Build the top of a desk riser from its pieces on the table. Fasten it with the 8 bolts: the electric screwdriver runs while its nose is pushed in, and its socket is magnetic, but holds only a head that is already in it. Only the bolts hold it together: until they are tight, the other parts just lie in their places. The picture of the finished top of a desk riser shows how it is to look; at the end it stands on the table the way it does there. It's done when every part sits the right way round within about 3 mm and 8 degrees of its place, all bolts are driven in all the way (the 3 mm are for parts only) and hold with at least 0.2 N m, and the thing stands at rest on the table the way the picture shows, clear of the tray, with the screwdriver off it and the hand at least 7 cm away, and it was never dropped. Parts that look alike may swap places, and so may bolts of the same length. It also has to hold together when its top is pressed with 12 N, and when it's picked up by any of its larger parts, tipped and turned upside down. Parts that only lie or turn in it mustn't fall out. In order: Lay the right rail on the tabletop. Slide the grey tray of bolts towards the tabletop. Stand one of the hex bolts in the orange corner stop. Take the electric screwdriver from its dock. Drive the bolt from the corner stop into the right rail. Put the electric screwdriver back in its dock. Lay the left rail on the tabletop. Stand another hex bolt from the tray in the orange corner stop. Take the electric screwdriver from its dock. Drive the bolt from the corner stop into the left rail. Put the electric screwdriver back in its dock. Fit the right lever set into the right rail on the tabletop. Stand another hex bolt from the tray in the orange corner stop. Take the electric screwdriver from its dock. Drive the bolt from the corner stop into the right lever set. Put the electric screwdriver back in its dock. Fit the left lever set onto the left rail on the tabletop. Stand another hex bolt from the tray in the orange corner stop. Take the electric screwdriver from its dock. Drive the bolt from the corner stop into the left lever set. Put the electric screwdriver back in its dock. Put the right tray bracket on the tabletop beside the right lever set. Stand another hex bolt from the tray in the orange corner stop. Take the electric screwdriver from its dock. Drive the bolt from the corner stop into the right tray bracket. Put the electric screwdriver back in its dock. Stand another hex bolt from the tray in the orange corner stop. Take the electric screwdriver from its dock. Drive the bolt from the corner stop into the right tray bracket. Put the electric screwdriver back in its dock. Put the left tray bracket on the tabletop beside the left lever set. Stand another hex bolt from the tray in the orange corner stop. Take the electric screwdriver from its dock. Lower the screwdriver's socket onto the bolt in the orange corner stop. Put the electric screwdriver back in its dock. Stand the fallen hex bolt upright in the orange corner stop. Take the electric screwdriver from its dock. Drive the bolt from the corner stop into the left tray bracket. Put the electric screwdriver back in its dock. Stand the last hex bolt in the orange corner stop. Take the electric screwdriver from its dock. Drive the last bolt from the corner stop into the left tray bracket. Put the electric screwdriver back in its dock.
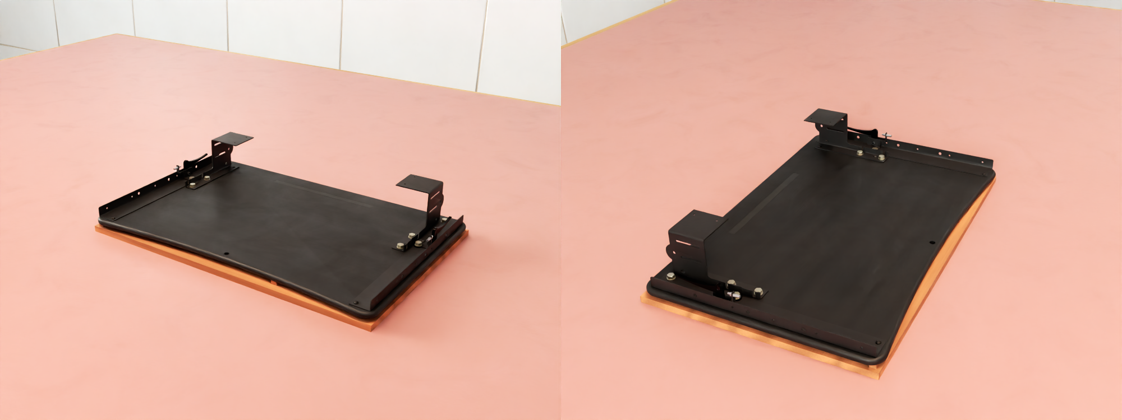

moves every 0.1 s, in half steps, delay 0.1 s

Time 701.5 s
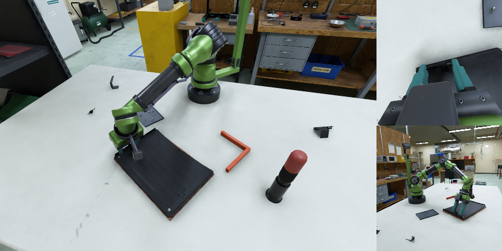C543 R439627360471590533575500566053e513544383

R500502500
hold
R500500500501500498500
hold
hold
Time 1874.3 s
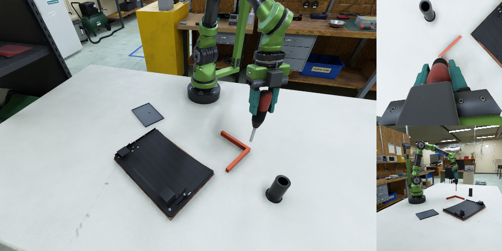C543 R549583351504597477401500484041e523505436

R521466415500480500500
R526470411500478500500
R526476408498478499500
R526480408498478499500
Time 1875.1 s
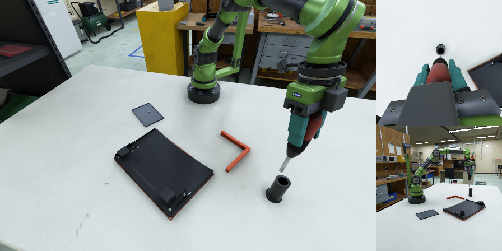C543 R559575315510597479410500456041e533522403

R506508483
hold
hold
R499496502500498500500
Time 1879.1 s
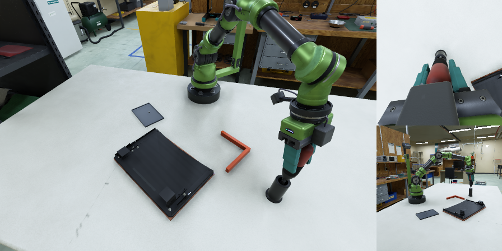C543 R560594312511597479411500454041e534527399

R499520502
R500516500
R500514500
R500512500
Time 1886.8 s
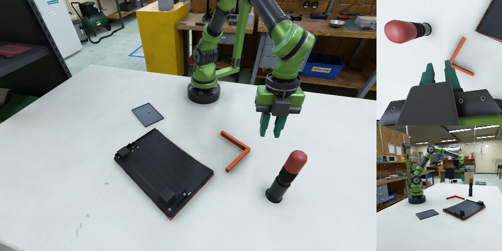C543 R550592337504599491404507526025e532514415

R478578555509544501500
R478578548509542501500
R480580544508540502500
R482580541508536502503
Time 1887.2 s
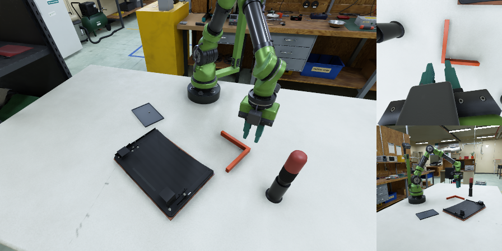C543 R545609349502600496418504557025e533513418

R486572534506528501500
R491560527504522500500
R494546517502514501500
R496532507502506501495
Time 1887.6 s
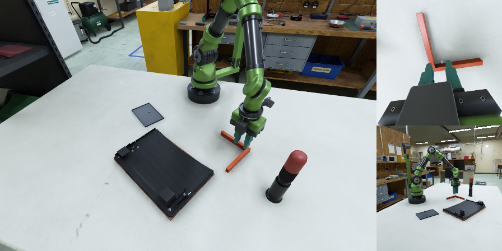C543 R542625356500600500432500573028e536515414

R497516501
hold
hold
hold
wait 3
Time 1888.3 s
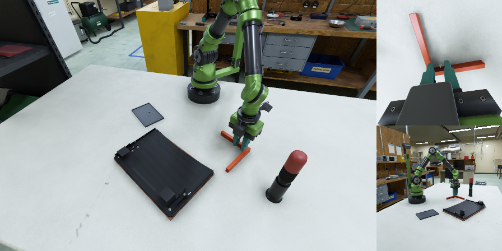C543 R542628356500600501433499574023e537517412

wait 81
R500500500500500500477
hold
hold
hold
hold
hold
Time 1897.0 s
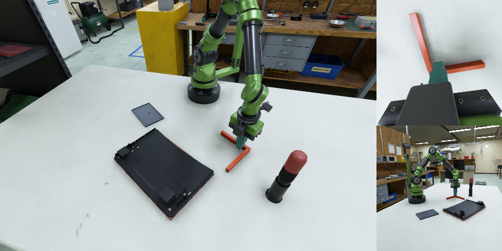C543 R542628356500600501433499574000e537517412

R500504500
R502510501
R501514503
R501516503498500499500
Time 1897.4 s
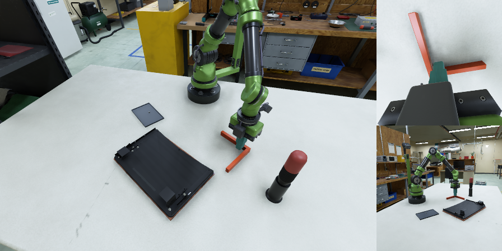C543 R542629356500600501432499574000e537517412

R500516500
R500514500
R500512500
hold
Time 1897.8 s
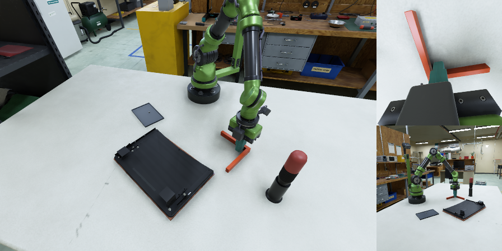C543 R542632356500600500432500574000e538518410

hold
hold
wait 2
R497504501
R491504499
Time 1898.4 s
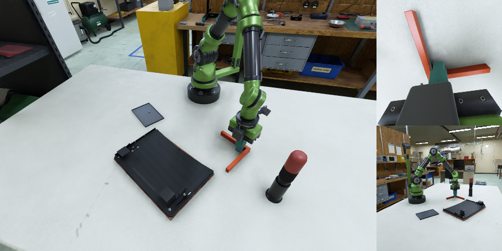C543 R542632356501600500432500574000e538518410

R485504498
R480504497
R482504499
R483502497
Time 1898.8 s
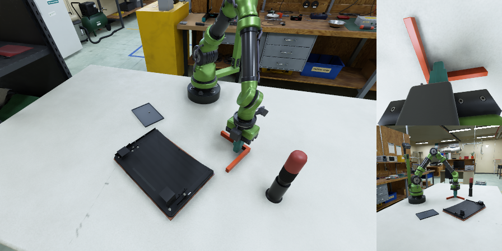C543 R540632356501600500432500574000e537519410

R482500496
R483500494
R488498497
R500492500
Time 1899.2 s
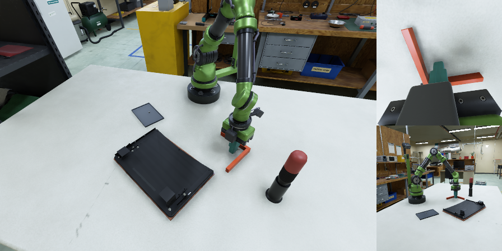C543 R536633355501600500432500574000e535519409

R511486502
R515484502
R514484504
R514486504
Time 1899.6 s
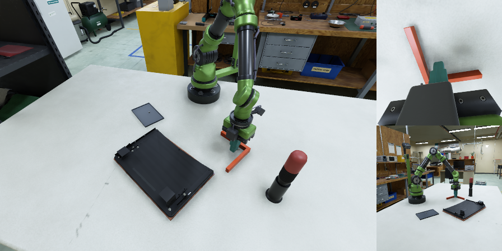C543 R537630355500600500432500574000e535518410

R512490503500498500523
R506494501
R502498501500500500500
R500500500
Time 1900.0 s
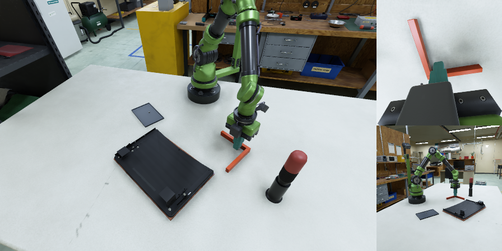C543 R539628356500600500432500573000e536517412

hold
hold
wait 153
R500498500
R500484500500508500500
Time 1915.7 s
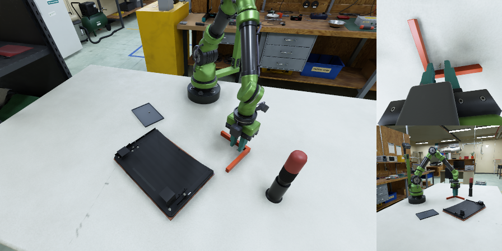C543 R539628356500600500432500573023e536517412

R500470500500518500500
R501478503500534500500
R500496504500550500500
R500508504500554500500
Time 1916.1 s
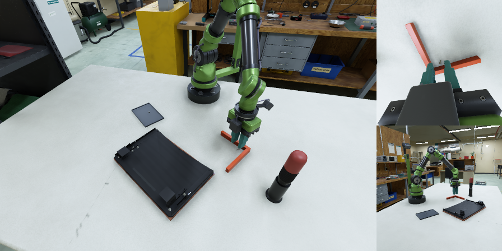C543 R540624356500600500448500585023e536515415

R500514504502548501500
R500520504502530501500
R499524502500512500500
R499516502
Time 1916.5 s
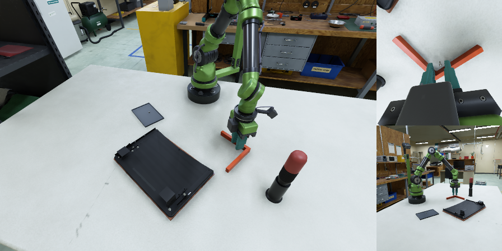C543 R540627357500600501475499597023e539516414

hold
R500500500
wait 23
R501500498500498500500
R501500498500496500497
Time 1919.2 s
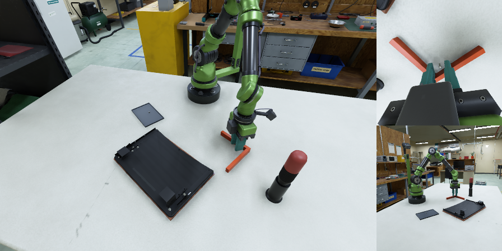C543 R539629357500600500475500597023e539517413

R501500498500496500500
hold
R500500500500498500497
hold
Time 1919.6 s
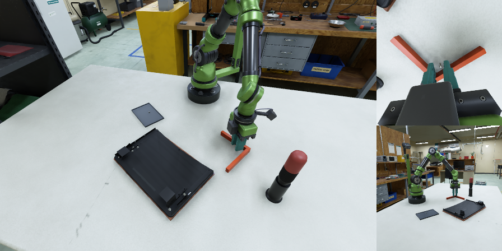C543 R540629357500600500473500596020e539517413

R500500500500500500497
hold
R500500500500500500497
hold
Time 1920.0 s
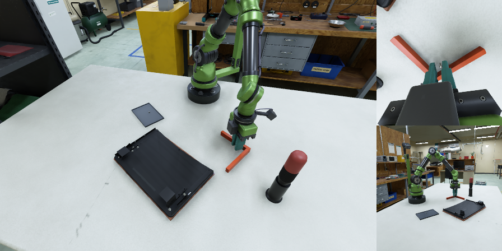C543 R540629357500600500472500596014e539517413

R500506500
R500514500
R500520500
R500520500
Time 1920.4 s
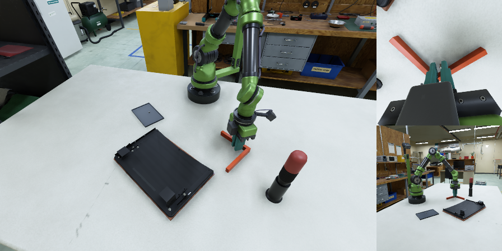C543 R540630357500600500472500596011e540518412

R499518502
R500516500
R500512500
R500506500500500500497
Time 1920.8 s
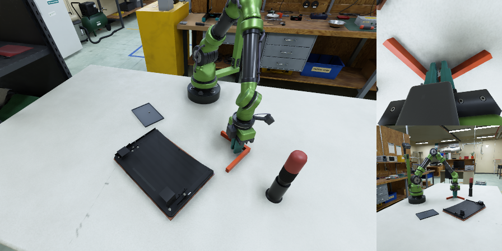C543 R540634357500600500472500596011e540520410

R500502500
hold
hold
R500502500500500500497
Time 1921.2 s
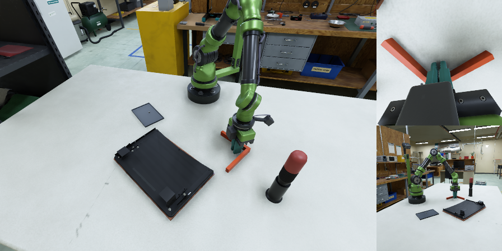C543 R540635357500600500472500596007e541520410

hold
hold
R500496500
R500488500
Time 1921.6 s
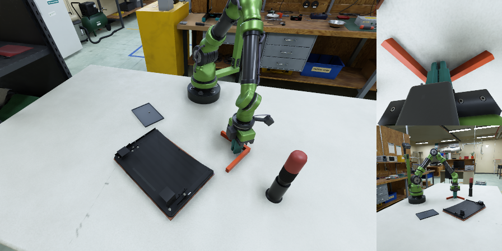C543 R540635357500600500472500596006e541520410

R500484500
R500486500
R500490500
hold
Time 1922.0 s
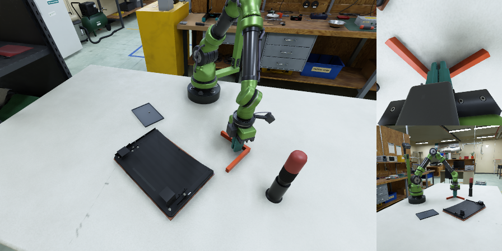C543 R540632357500600500472500596006e540519411

hold
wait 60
R485500498
R467502496
R456502495
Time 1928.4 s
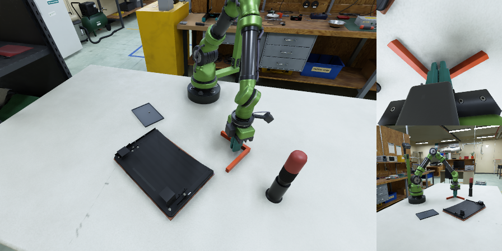C543 R537632357500600500472500596006e539518411

R456502495
R465504495
R479508496
R489512498
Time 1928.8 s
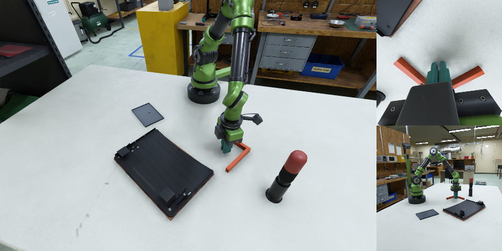C543 R529632356500600500472500596006e536519409

R497516501500500500508
R499512502
hold
hold
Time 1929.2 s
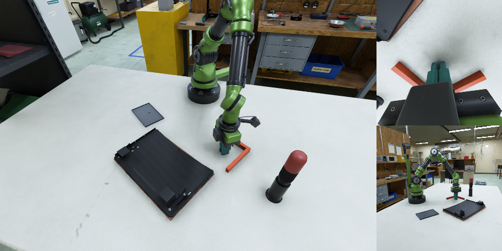C543 R528635356500600500472500596006e535520407

hold
hold
hold
R503492499
R504482500500500500506
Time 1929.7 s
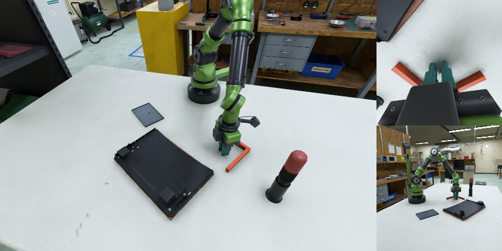C543 R528635356500600501472500596014e535520407

R514482504
R525488508500500500503
R526494507
R520498505
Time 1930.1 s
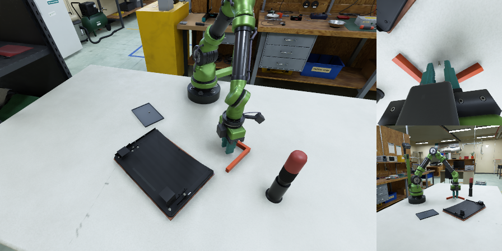C543 R532631357500600500472500596023e536518410

R512498503
hold
R500500500
hold
Re509502501
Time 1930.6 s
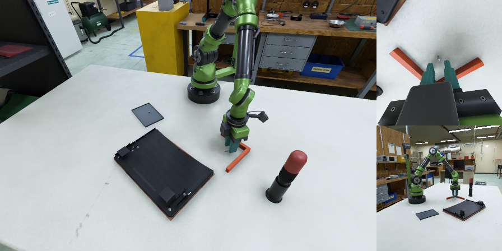C543 R534631357500600500472500596023e538518411

hold
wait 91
R500500500500500500497
R500506500500502500497
R502512501
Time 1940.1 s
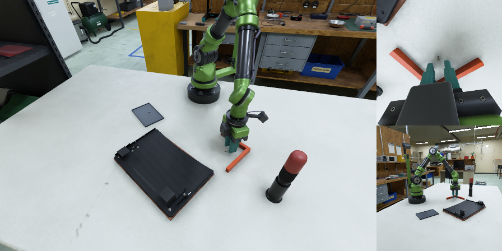C543 R534631357500600500472500596023e539518411

R502516501501502498497
R500514500501502498497
R500510500500500500497
R500508500500500500496
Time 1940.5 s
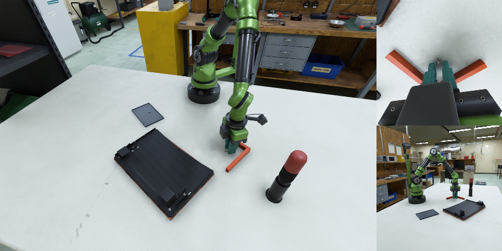C543 R534634357501600501474499597017e539519409

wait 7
R500502500
R500502500500500500497
hold
hold
R500502500500500500508
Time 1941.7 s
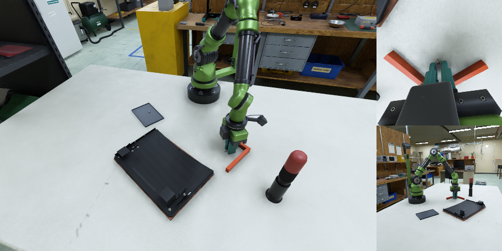C543 R534635357501600501474500597013e539520409

R500502500500500500497
hold
hold
R501502498500500500497
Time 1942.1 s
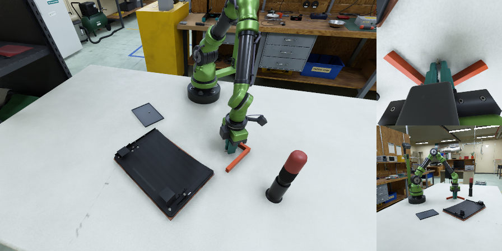C543 R534635358501600501474500597011e539520409

R500502500
hold
R500494500
R500484500
R500482500
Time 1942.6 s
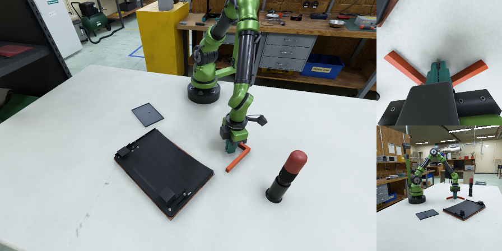C543 R534634357501600501474500597007e539519409

R500490500
hold
hold
hold
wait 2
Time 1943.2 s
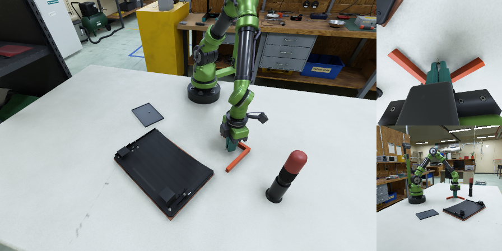C543 R534632357501600501474500597007e539518411

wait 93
R502488501500502493500
R504474500500504481500
R506472501500508465500
R507478500500512451500
R507482497500512442500
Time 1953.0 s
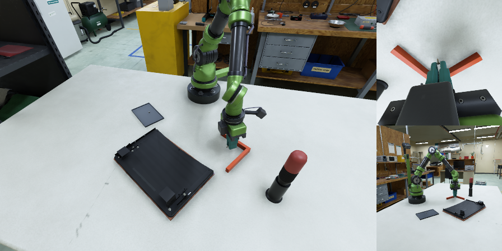C543 R535628358515599500478503597007e532516412

R508484495500512439500
R509484496502512438500
R509484496505512438500
R509484496507510439500
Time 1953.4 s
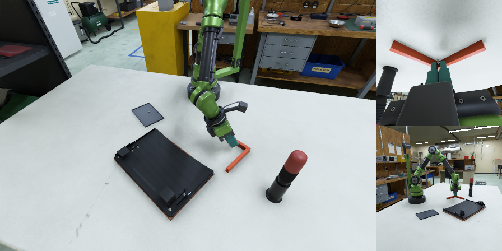C543 R537624357557582498490510599007e517517407

R508484498509508440500
R508484498509506442500
R508486498510506445500
R505494499508504456500
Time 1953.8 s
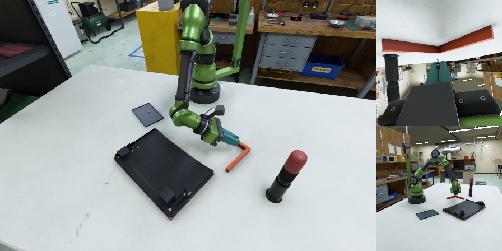C543 R539620356587549497501505600007e503527397

R504506500506502471500
R503508499504502486500
R501504498501500494500
hold
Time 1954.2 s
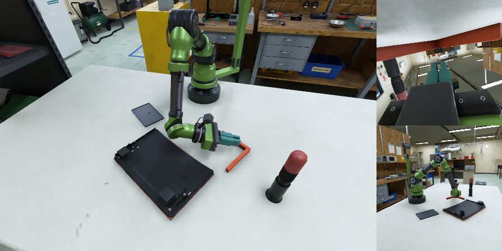C543 R540620356596527496504500600007e494536392

hold
hold
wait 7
R506502501
R522508502499500502500
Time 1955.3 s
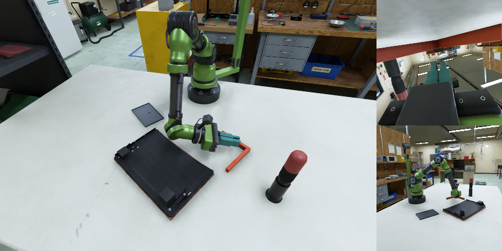C543 R540621356597526497504500600007e494536392

R537512501
R538514500
R531514500
R519518500
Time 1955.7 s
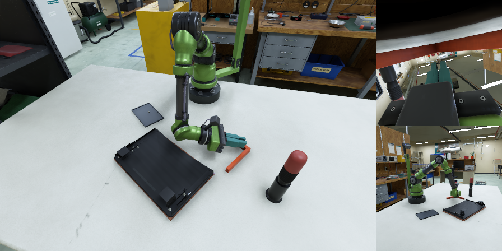C543 R546623356596526497504500600007e497537390

R507520500
R501514498
R500506500
hold
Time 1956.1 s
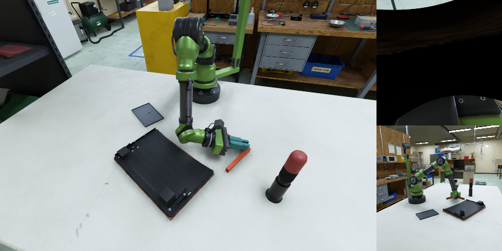C543 R549626356596526497504500600007e498540388

hold
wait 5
R500498500
hold
R503498499
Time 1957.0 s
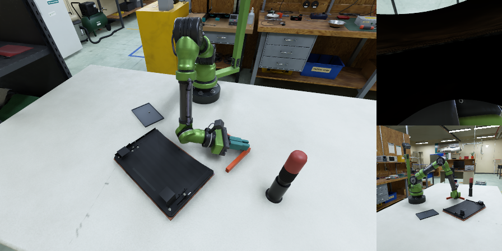C543 R549626356596526496504500600007e498539388

R505500499
R507500500
hold
hold
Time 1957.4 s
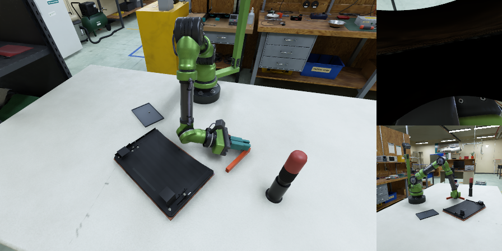C543 R550626356596527496504500600007e499539388

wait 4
R503502499
hold
R503500499500500500507
hold
hold
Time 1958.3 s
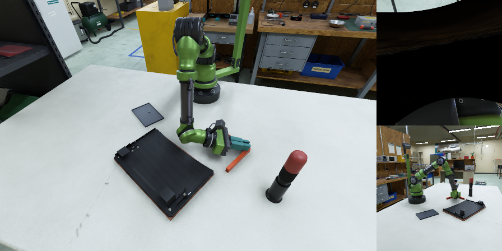C543 R550626356596527496504500600007e499539388

hold
hold
hold
R499496502
